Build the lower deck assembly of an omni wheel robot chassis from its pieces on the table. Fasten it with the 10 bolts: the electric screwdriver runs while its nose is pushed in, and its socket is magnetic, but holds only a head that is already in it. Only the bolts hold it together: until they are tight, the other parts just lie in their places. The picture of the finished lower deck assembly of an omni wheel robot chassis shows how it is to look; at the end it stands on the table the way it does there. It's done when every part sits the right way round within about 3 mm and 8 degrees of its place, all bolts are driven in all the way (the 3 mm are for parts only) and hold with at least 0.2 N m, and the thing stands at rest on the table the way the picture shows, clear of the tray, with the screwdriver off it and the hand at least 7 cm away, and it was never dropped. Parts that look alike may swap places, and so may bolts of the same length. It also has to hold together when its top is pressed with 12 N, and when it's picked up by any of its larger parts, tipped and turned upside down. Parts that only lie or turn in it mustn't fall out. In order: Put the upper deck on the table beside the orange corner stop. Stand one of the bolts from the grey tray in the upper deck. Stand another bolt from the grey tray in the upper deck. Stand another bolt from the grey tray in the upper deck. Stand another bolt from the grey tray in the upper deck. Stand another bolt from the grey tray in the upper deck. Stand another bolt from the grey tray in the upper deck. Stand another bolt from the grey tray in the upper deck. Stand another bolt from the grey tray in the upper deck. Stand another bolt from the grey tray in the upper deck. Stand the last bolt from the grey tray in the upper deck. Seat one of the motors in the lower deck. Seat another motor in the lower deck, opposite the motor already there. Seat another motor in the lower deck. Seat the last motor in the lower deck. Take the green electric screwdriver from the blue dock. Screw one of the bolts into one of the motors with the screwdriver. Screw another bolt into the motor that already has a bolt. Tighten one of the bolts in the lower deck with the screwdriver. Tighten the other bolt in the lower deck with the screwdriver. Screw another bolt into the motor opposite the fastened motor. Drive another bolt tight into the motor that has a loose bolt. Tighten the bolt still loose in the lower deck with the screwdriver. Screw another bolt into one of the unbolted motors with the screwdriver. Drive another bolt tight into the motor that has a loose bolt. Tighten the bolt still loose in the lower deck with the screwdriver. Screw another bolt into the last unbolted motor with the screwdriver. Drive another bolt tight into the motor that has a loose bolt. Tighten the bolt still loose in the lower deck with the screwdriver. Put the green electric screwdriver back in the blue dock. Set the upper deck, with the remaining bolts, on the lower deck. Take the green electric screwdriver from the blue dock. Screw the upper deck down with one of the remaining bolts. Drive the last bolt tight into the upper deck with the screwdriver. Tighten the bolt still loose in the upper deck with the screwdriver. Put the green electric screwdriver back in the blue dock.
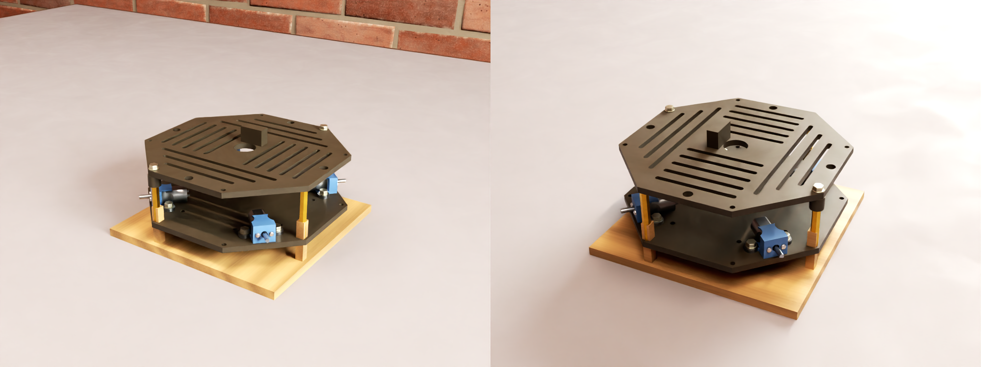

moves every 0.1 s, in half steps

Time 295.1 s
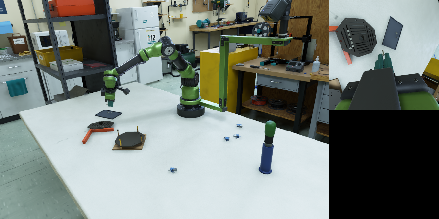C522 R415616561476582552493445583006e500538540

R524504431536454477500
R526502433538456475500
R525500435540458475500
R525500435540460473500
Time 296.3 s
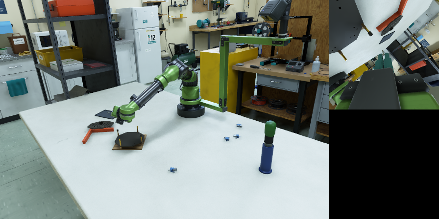C522 R435616520463541583413453484006e511562518

R541514449546478462500
R541524453546480460500
R540536459544486460500
R533548468532490470500
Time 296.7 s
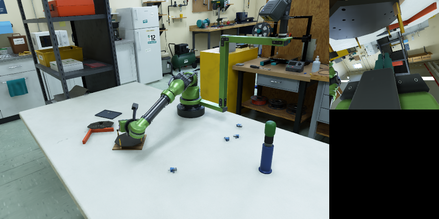C522 R444621509460524588408490461006e514577513

R524556475518494484500
R514552486507498493500
R505542497
R500526500
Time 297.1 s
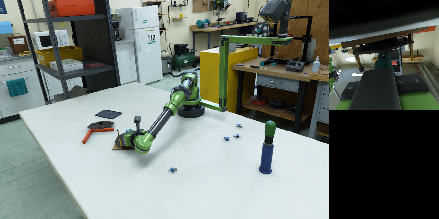C522 R447632506459520589409500459006e513589511

hold
hold
hold
hold
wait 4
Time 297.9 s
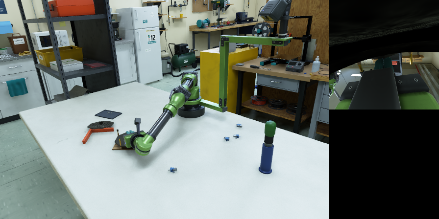C522 R447633506459520589409500459006e513590511

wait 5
R498504502
R497510504
R500510502502500498500
hold
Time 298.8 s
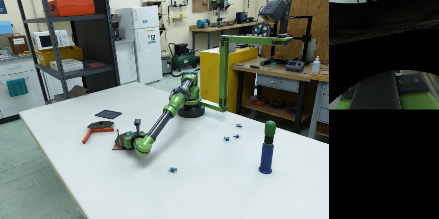C522 R447635506460520589409501459006e513591511

R500500500500500500500
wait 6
R500500500500500500514
hold
hold
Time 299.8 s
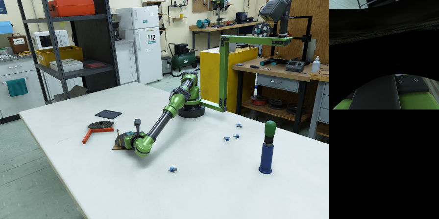C522 R447635506460520589409501459006e513591511

hold
hold
hold
hold
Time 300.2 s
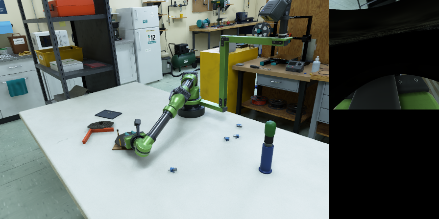C522 R447635506460520589409501459020e513591511

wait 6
R498500500496500497500
R500500498477500489500
R503500496458500480500
R503500494451500477500
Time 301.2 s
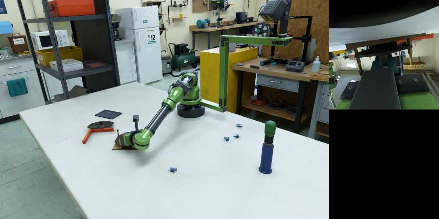C522 R447635506462536585409501458020e512580512

R503500494449500477500
R503500494447500476500
R503500494447500474500
R503500494447500474500
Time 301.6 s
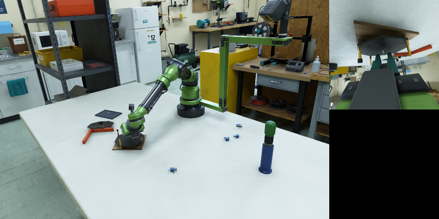C522 R448635505471572564409501458020e508557521

R503498496449500477500
R503498496449500477500
R503500494447500474500
R501500494447500474500
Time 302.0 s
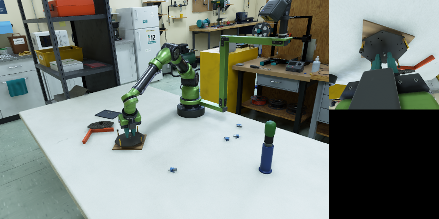C522 R448635504486594531409500458020e502541535

R501500494449500475500
R503500494453500477500
R503500496458500480500
R502500498475500488500
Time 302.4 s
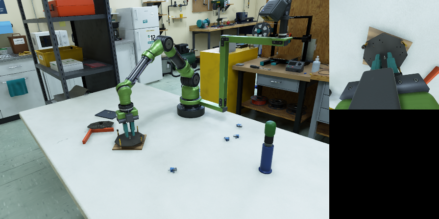C522 R449635503502600496409500458020e495534549

hold
R500500498
R498500500500500500500
R500500500
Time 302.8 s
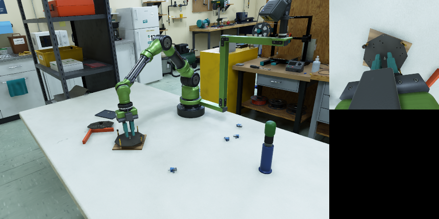C522 R449635502504600492409500458020e494534551

hold
hold
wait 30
R500504500
R500510500
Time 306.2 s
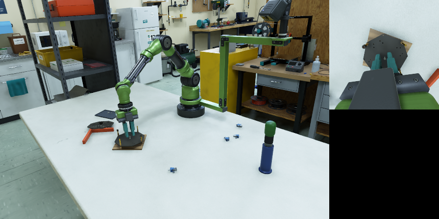C522 R449635502504600492409500458020e494534551

R502516502
hold
hold
hold
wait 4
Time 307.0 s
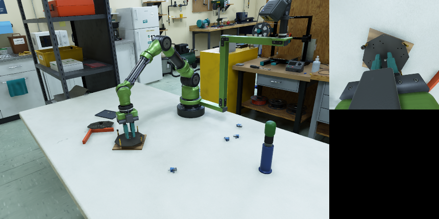C522 R449637503504600492409500458020e493534550

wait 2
R500502500502500500494
hold
R500500500500500500500
hold
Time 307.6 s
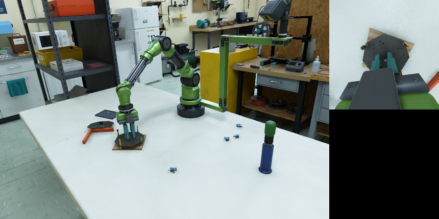C522 R449637503504600493409500458020e493535550

hold
R500500500500500500495
hold
R500500500500500500497
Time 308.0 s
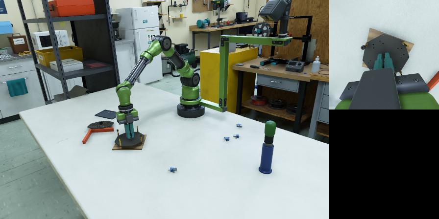C522 R449637503504600493409500458008e493534550

hold
hold
hold
R500500500500500500497
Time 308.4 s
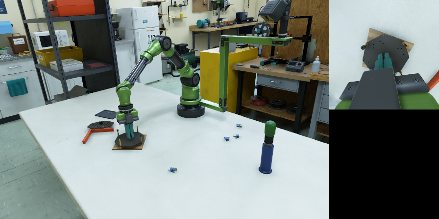C522 R449637503503600493409500458006e493534550

R500500500500500500504
hold
hold
hold
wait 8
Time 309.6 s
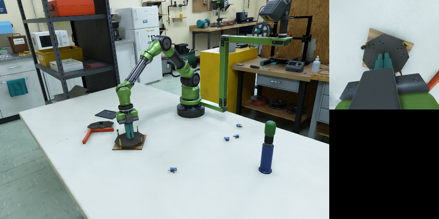C522 R449637503503600493409500458006e493534550

R500496500
R498478502500508500500
R494456503500518500500
R482446514500536498500
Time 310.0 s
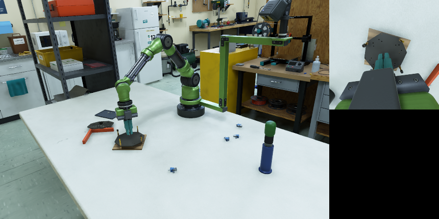C522 R448631503503600492406500467006e495533551

R470450524498552498500
R459468537498558498500
R451486544498560498500
R445494547498560498500
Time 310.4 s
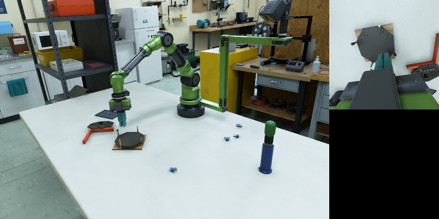C522 R440625510501600490400502505006e496530555

R443498547498560500500
R443500547498560498500
R443500547496558497500
R443500547496558497500
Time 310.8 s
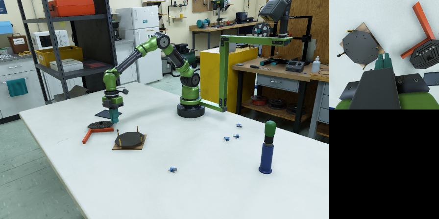C522 R427625522498599488415504552006e492532556

R443500545496560497500
R445500545496560497500
R445500547494558497500
R445502547494558497500
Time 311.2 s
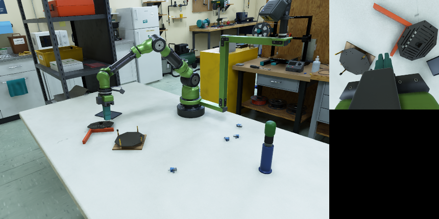C522 R416625531495599487442508581006e487535557

R443502547494558497500
R443506545493558495500
R445512545493558495500e468530500
R454530538494550497500
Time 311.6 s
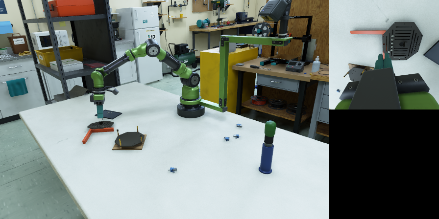C522 R403627542492598484487514598006e480540558

R468544524496538497500
R482544514498520500500
R494536503498506500500
R500522500
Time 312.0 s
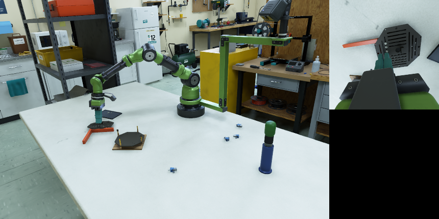C522 R400635544491598484500516599006e476546557

R500508500
hold
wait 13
R500502500
R500508498
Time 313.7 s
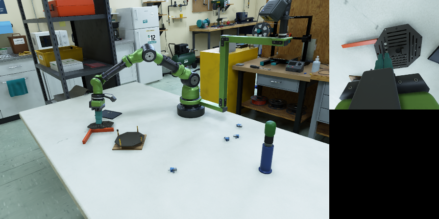C522 R400636544491598484499516599006e475546557

R501514496
R503512496
hold
hold
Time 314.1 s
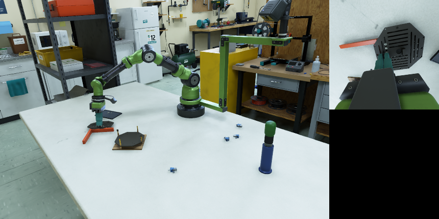C522 R400638544491598484500516599006e475547557

hold
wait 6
R500504500
R500508498
R500508500
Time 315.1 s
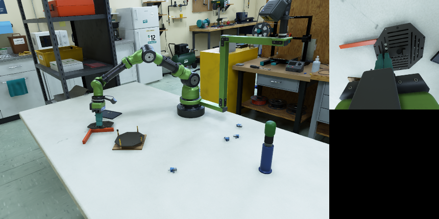C522 R400639543491598484499516599006e475547557

hold
R500500500
hold
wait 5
R500500500500500500515
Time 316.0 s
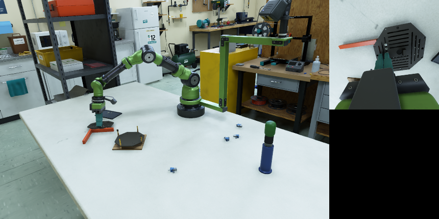C522 R400639543491598484500516599006e474547557

R500500500500500500509
hold
hold
hold
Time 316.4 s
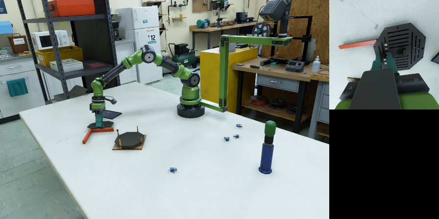C522 R400639543491598484500516599014e474547557

hold
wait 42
R500498502500498500500
R500486512502488500500
R500476528506476503497
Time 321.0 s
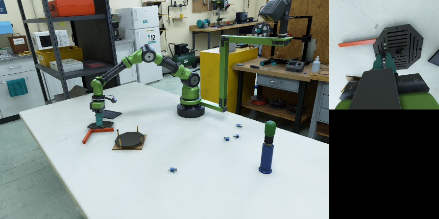C522 R400638544492598484496516599015e475547557

R499482552508462503507
R500496571510448503500
R503502579512442504500
R503504577512440504500
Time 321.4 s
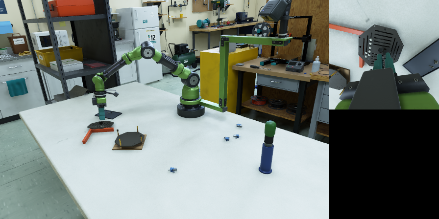C522 R400636558493599488462508592012e474544565

R504502575510440501500
R504502575510440501500
R503502577510440501500
R503504577510440499500
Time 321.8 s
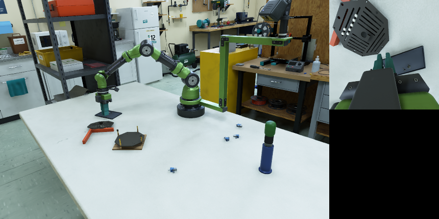C522 R402636577497600494422501562012e472542574

R505504577508440499500
R504504575508440499500
R502508573506442499500
R501514565506450497500
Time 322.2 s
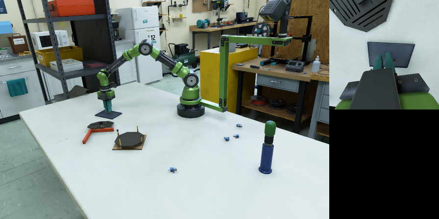C522 R402638593499600498403500523012e470542583

R502522545504470499500
R503526521
R501518506
hold
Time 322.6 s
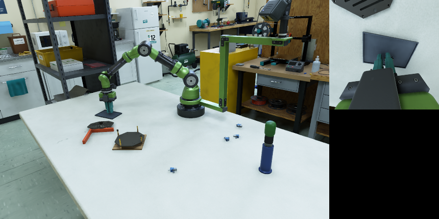C522 R403642597500600500401500514012e469544586

hold
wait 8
R502500500500500500497
hold
R500500500500500500506
